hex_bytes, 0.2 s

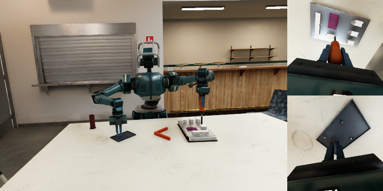R -177 435 1027, 0 100 0, 98 0 20, 9. L 380 270 1089, 0 100 0, -1 0 100, 34. Base. Camera 467, -1 18 98, 100 4 0

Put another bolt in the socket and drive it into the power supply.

8027F9813800800800E9F8008007FB800800800FF0800800800
